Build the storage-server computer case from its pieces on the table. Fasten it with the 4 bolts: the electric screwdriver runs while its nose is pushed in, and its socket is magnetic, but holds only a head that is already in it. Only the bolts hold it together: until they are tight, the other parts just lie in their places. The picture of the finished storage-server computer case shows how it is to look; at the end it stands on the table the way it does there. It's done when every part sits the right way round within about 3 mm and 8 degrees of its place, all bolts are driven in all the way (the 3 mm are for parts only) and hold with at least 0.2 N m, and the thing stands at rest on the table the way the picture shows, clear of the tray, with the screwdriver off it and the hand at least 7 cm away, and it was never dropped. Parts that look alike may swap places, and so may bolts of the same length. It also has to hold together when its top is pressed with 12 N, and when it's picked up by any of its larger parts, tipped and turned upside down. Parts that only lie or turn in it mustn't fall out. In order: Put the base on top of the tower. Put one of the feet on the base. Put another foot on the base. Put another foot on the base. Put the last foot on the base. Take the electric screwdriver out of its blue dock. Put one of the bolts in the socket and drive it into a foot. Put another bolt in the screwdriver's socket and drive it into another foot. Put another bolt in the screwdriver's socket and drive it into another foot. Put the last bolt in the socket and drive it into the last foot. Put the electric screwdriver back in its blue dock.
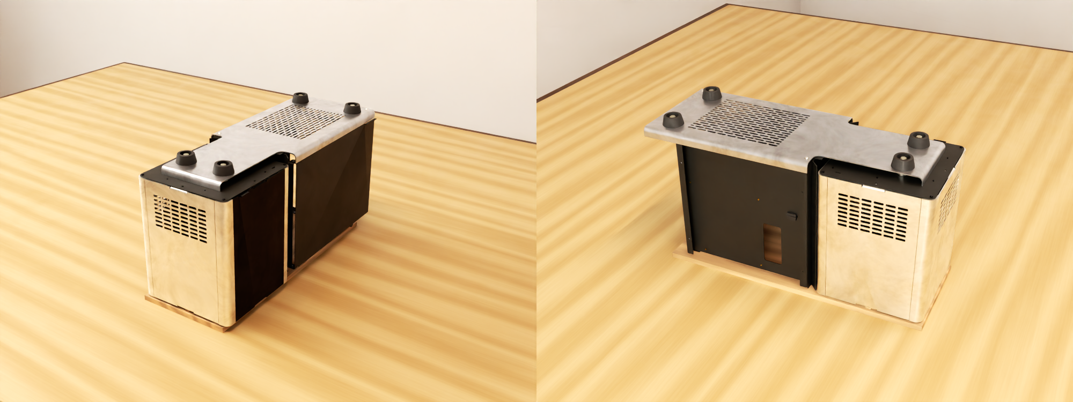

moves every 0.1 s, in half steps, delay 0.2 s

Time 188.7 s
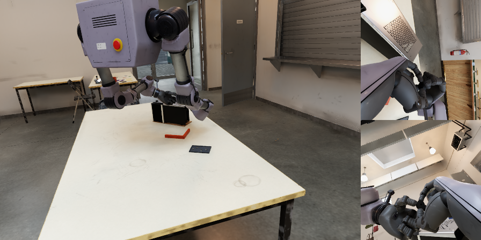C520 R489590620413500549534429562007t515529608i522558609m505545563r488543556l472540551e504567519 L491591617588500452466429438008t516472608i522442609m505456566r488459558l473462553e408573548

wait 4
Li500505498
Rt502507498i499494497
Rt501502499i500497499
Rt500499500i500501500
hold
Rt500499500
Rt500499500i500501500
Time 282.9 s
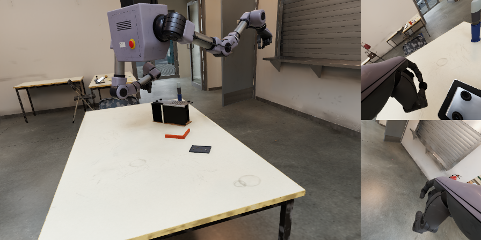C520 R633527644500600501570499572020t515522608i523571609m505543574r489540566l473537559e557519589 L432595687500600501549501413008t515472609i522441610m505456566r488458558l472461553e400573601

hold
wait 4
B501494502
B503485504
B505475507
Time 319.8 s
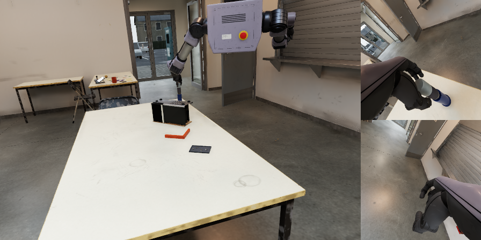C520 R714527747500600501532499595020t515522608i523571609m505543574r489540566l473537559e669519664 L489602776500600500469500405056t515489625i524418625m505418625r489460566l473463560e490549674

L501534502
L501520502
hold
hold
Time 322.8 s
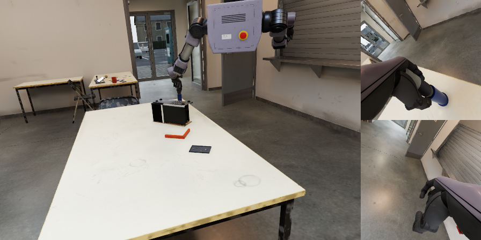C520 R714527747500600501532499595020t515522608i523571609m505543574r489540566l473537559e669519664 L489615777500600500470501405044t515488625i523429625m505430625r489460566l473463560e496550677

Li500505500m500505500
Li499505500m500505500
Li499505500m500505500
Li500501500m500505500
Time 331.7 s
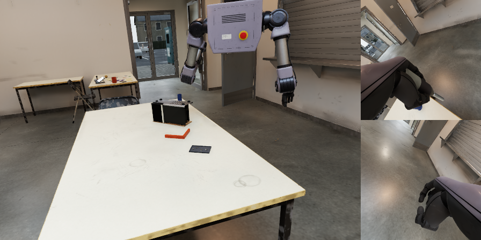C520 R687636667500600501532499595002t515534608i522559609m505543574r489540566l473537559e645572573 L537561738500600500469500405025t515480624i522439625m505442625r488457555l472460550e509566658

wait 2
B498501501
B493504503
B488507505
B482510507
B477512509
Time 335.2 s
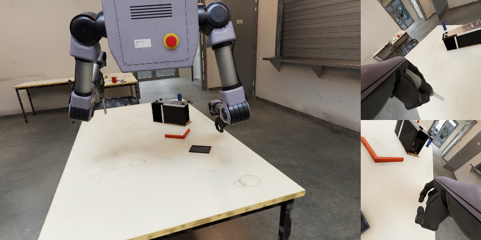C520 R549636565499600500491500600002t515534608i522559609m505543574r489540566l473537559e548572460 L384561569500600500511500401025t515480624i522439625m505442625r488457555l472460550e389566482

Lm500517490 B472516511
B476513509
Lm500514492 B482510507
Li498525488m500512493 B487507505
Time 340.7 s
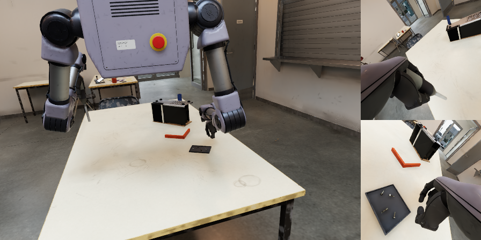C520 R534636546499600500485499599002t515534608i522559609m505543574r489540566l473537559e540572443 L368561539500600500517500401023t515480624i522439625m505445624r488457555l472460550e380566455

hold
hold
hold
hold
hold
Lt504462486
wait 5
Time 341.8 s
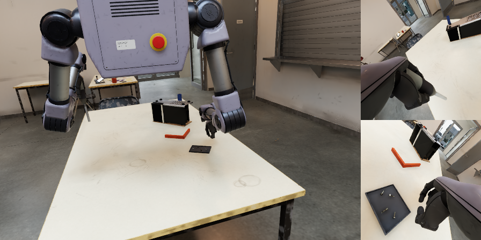C520 R534636546499600500485499599002t515534608i522559609m505543574r489540566l473537559e540572443 L368561539500600500517500401023t515480624i522439625m505445624r488457555l472460550e380566455

hold
hold
Lt506462486m500508496
hold
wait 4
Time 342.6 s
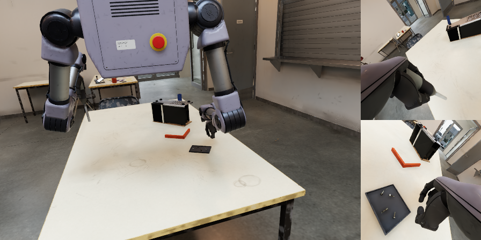C520 R534636546499600500485499599002t515534608i522559609m505543574r489540566l473537559e540572443 L368561539500600500517500401023t515480624i522439625m505445624r488457555l472460550e380566455

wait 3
Lt505462486i498527487m500508497
hold
R485508502500494500500
R464518505500486500500
R447534505500482500500
R445546504500480500500
R462540501500484500500
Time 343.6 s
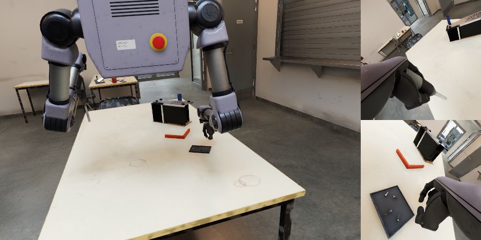C520 R529638547499600500478499598002t515534608i522559609m505543574r489540566l473537559e537573444 L368561539500600500517500401023t515480624i522439625m505445624r488457555l472460550e380566455

R484516500
hold
Lt504461486
hold
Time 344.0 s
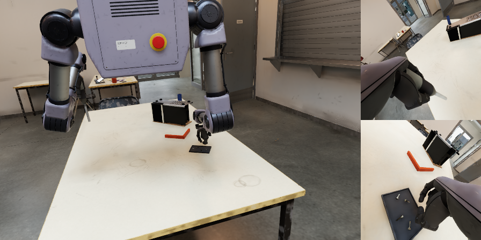C520 R522644547499600500470499595002t515534608i522559609m505543574r489540566l473537559e531574447 L368561539500600500517500401023t515480624i522439625m505445624r488457555l472460550e380566455

hold
hold
hold
Lt506462486
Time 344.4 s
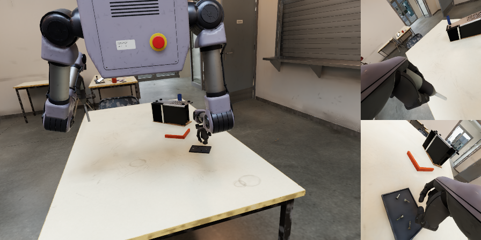C520 R522644547499600500470499595002t515534608i522559609m505543574r489540566l473537559e531574447 L368561539500600500517500401023t514480624i522439625m505445624r488457555l472460550e380566455

hold
hold
hold
hold
hold
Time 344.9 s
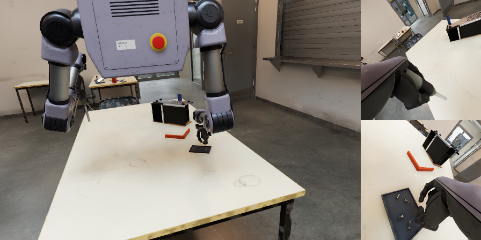C520 R522644547499600500470499595002t515534608i522559609m505543574r489540566l473537559e531574447 L368561539500600500517500401023t515480624i522439625m505445624r488457555l472460550e380566455

hold
hold
hold
hold
hold
hold
hold
hold
hold
hold
Lm500507497
hold
hold
hold
hold
hold
Lt506461486
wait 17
Li498527486
hold
hold
hold
hold
hold
R497502499t500499500i500501500
R486508496504496502500
R474516492509490504500
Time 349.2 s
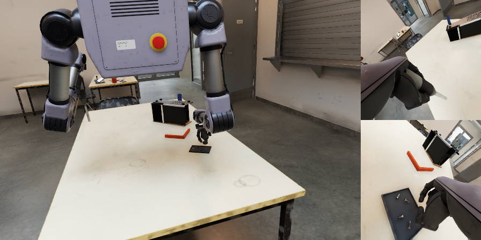C520 R522644547499600500470499595002t515534608i522559609m505543574r489540566l473537559e531574447 L368561539500600500517500401023t515480624i522439625m505445624r488457555l472460550e380566455

R472524488513488506500
R478526490511490507500
R488518495
R496506498501498502500
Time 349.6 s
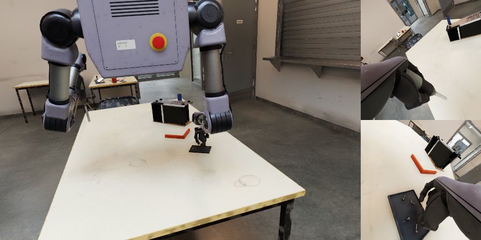C520 R518647546497600506465493593003t515534608i522560609m505543574r489540566l473537559e529574445 L368561539500600500517500401023t515480624i522439625m505445624r488457555l472460550e380566455

R498500501
hold
hold
hold
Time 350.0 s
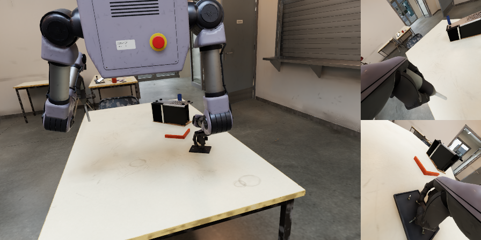C520 R516650545495600508463490592003t515534608i522560609m505543574r489540566l473537559e529574445 L368561539500600500517500401023t515480624i522439625m505445624r488457555l472460550e380566455

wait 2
R500502500
R497504499
R496504500
R496506500 Lm500506497
R498506501
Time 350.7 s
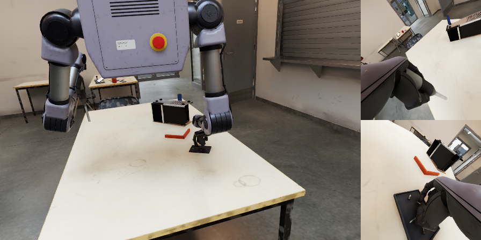C520 R516650545495600508463491592003t515534608i522560609m505543574r489540566l473537559e529574445 L368561539500600500517500401023t515480624i522439625m505445624r488457555l472460550e380566455

R499506498
R499500498
hold
hold
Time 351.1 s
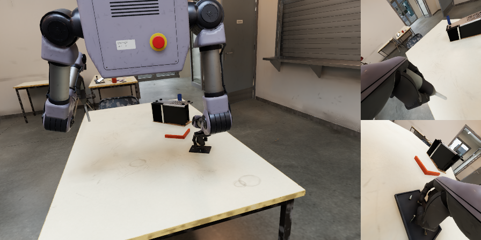C520 R516651545494600508463490592003t515534608i522560609m505543574r489540566l473537559e528574445 L368561539500600500517500401023t515480624i522439625m505445624r488457555l472460550e380566455

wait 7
R500502500t500499501
R500504500502498499500
R501506497
R501504495t500499501
R503504494
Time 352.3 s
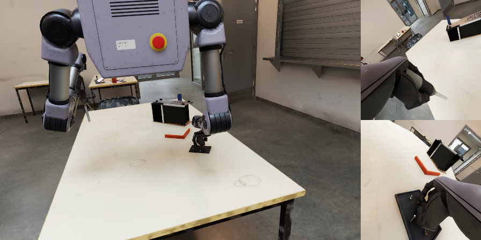C520 R516651545495600508462490592003t516533608i522560609m505543574r489540566l473537559e528574445 L368561539500600500517500401023t515480624i522439625m505445624r488457555l472460550e380566455

R503502494498500501500 Li498528486
R501502495492504498500
R501502497486506496500
R497502502484506496500t499497501
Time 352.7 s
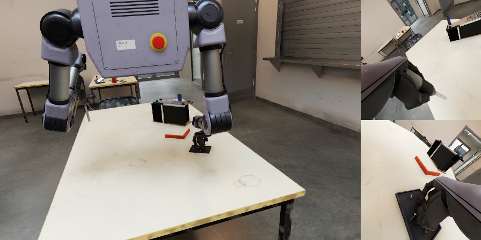C520 R516651544495600508462490592002t516535608i522560609m505543574r489540566l473537559e529574444 L368561539500600500517500401023t515480624i522439625m505445624r488457555l472460550e380566455

R499502503485506495500
R499502503491504496500t499497501
hold
hold
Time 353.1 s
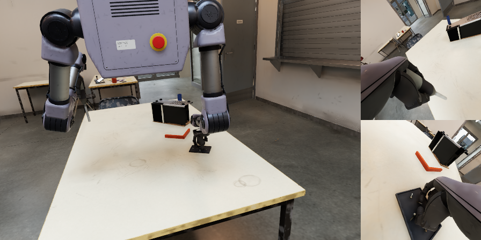C520 R516651544498600498466501594004t515533608i522560609m505543574r489540566l473537559e526574447 L368561539500600500517500401023t515480624i522439625m505445624r488457555l472460550e380566455

hold
Rt500499501i500500501
hold
Rt500500501
Rt500500501i500501501
hold
R500504500t500500501i500500501
Rt500504500i500496500
Rt501503499i500497499
Rt501508496i499493496m500500497r500500497l500501498
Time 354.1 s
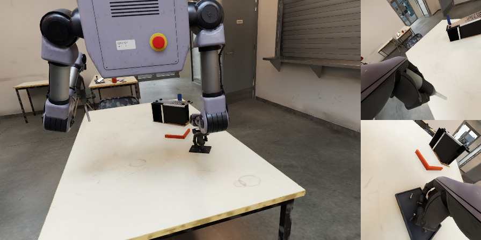C520 R517651544498600496467503594004t515533609i522559609m505543574r489540566l473537559e526574448 L368561539500600500517500401023t515480624i522439625m505445624r488457555l472460550e380566455

R499504498t501512494i499490494l500500497
Rt501511495i499491495m500500497r500500497
R498502501t501509496i499492496m500500497r500500497l500500498
Rt502508497i499491495m500500497r500500497l500500498
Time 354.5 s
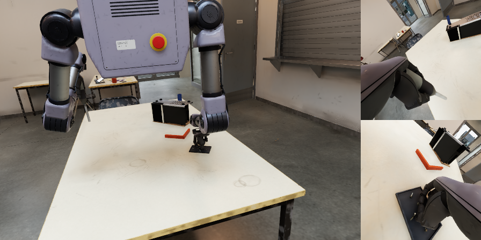C520 R517652544498600496467503594000t516539606i521553607m505544572r489540564l473538558e526574448 L368561539500600500517500401023t515480624i522439625m505445624r488457555l472460550e380566455

Rt502505499i499494497m500500497r500500497l500500498
R500504500t502503499i500496498m500500497r500500497l500500498
R500506500t502500501i500499500r500501498l500501498
Rt502499501m500501500r500501500l500501500
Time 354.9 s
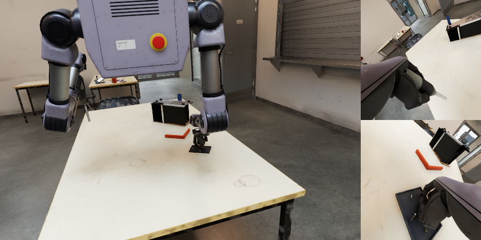C520 R516651544498600496467503594000t515541606i521552607m505544568r489540560l473538555e526574448 L368561539500600500517500401023t515480624i522439625m505445624r488457555l472460550e380566455

Rm500500502r500501502
R499504498r500500502l500500502
Rm500500502r500500502
Rm500500501
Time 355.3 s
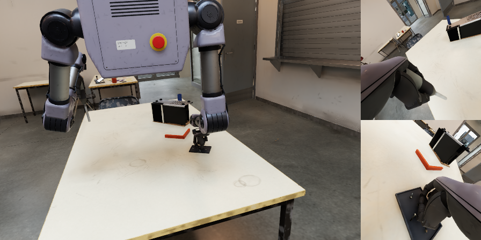C520 R516652544498600497467503594000t515540606i521552607m505544567r488541559l473539554e526574448 L368561539500600500517500401023t515480624i522439625m505445624r488457555l472460550e380566455

Rt501501500
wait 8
R499502498
Rm500500499r500500499
Rt501502501i500499500l500500499
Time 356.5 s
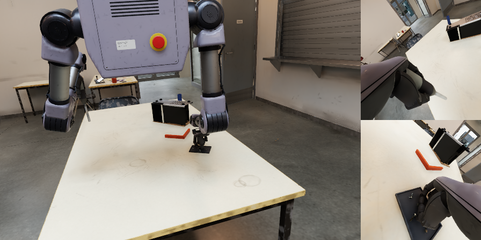C520 R516652544498600496467503594000t516539606i521552607m505544569r488541561l473538555e526574448 L368561539500600500517500401023t515480624i522439625m505445624r488457555l472460550e380566455

R498500501m500500498r500500498
Rm500500498l500501498
R500498500r500501498
R500496500i500498499m500500498
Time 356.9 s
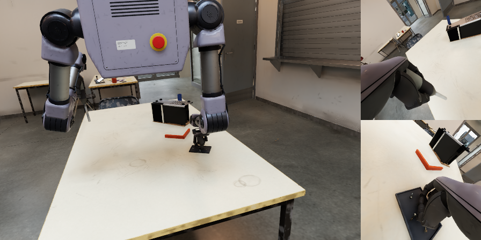C520 R516651544498600496466503594000t516540607i521552608m505544568r488541560l473538555e526574448 L368561539500600500517500401023t515480624i522439625m505445624r488457555l472460550e380566455

R500492500i500497498
R498490501t501502499
hold
hold
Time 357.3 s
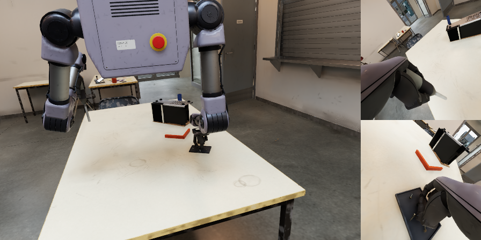C520 R516650544498600496466503594000t516540608i521552608m505544565r488542558l472539553e526574448 L368561539500600500517500401023t515480624i522439625m505445624r488457555l472460550e380566455

hold
R500500500
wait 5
Rt500502500
hold
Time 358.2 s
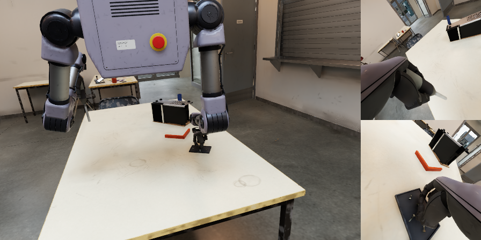C520 R516650544498600496466503594000t516540607i521552608m505544565r488542558l472539553e526574447 L368561539500600500517500401023t515480624i522439625m505445624r488457555l472460550e380566455

hold
hold
R500496500 L505500501503502501500
R498490501498502501500 L514504504505506501500
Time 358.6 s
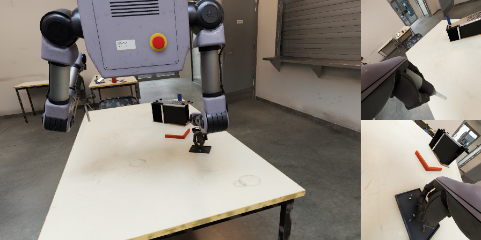C520 R516650544498600496466503594000t516540608i521552608m505544565r488542558l472539553e526574447 L368561539500600500517500401023t515480624i522439625m505445624r488457555l472460550e380566455

R498480504495502503500 L529508506510512501500
R492470514491504505500 L545512511517520502500
R490464522490504506500 L559516514523526503500
R484466525490504506500 L564520514524526502500
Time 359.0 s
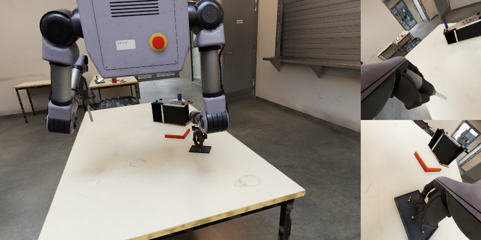C520 R516647544497600494468505594000t516540608i521552608m505544565r488542558l472539553e526574448 L372563541499600505510505401023t515480624i522439625m505445624r488457555l472460550e383568454

R483470526489504504500 L567520512524528502500t506461485
R481470527487506505500 L566520510525528499500
R479472528488506507500 L567522512524528498500
R481474527490504506500 L567522512523526496500
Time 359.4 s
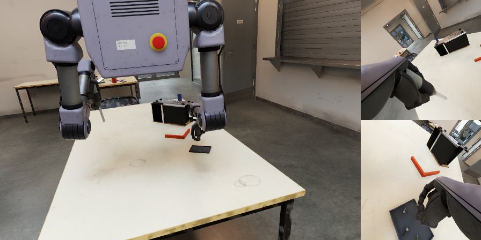C520 R512640549493599486471511595000t516540608i521552608m505544565r488542558l472539553e525575453 L386567544500597523490523403023t515480624i522439625m505445624r488457555l472460550e398573448

R481476527490504506500 L565522513523526496500i498528485
R479476531490504506500 L562522515524528493500
R476478530490504506500 L560522516524528493500
R475478528490506506500 L560520516523526492500
